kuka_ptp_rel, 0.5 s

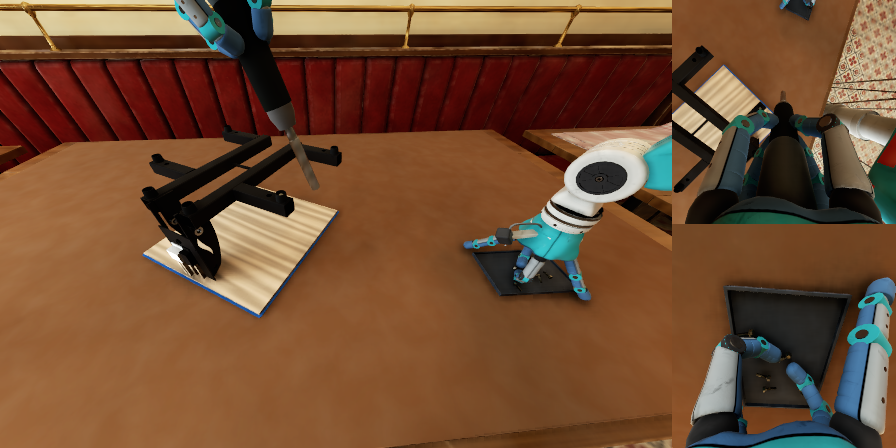R joints 67 42 -101 73 -93 51 -107, 484 -270 761, 0 -1 -100, 90 -43 0, 13, tips 0 -13 110, 95 0 110, 0 13 111, -93 0 112. L joints 114 67 -106 120 -59 49 -40, 385 145 1109, 1 -36 -93, -18 -92 36, 22, tips 0 17 123, 17 0 123, 0 -18 122, -18 0 123. Torso joints 515. Base. Head 12 42. Camera 158 18 1116, 73 16 -67, 21 -98 0

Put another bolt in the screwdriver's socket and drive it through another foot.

R: PTP_REL {A1 0.01, A2 0.05, A3 0.01, A4 0.04, A5 0.01, A6 0.00, A7 -0.02}
R: GRIP(0.0)
R: SET_thumb({thumb_x 0.0, thumb_y 6.7, thumb_z 0.5})
R: SET_middle({middle_x 0.0, middle_y -6.6, middle_z 0.1})
L: PTP_REL {A1 -13.32, A2 7.15, A3 3.90, A4 4.91, A5 5.93, A6 -15.66, A7 -9.06}
L: GRIP(7.0)
L: SET_thumb({thumb_x 0.0, thumb_y -1.1, thumb_z -1.0})
L: SET_index({index_x 0.1, index_y 0.0, index_z -0.9})
L: SET_ring({ring_x 0.1, ring_y 0.0, ring_z -1.0})
